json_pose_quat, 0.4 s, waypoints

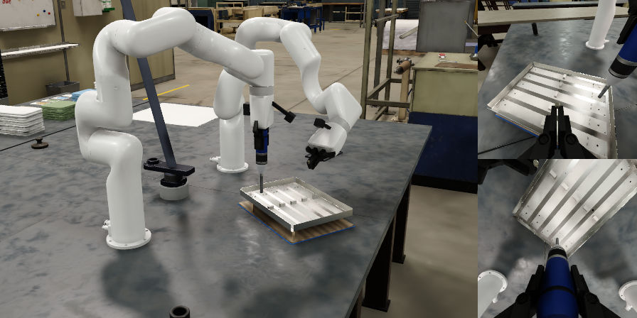R 304 58 979, 0 0 -100, 9 -100 0, 38. L 456 126 908, -23 -85 -48, -97 26 0, 2. Camera 911 -1338 1432, -42 85 -32, 90 44 -1
{"right": {"position": [0.304, 0.058, 0.979], "rotation": [0.001, 0.999, 0.045, 0.001], "gripper": 0.038}, "left": {"position": [0.456, 0.126, 0.908], "rotation": [0.402, 0.524, -0.684, 0.309], "gripper": 0.002}}

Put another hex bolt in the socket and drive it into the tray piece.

{"right": {"position": [0.303, 0.056, 0.985], "rotation": [0.003, 0.999, 0.045, 0.001], "gripper": 0.001}, "left": {"gripper": 0.000}}
